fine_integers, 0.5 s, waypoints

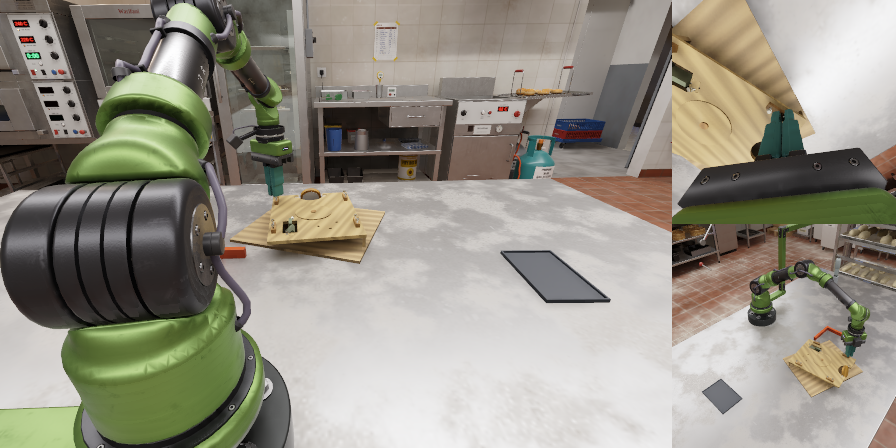R 563 6 64, 0 -1 -100, 63 78 0, 5. Camera -174 -122 314, 90 -2 -43, -3 -100 -1
56260,617,6369,10506,29558,-74,530

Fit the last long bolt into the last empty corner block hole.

56398,480,6267,-5262,30992,7,648
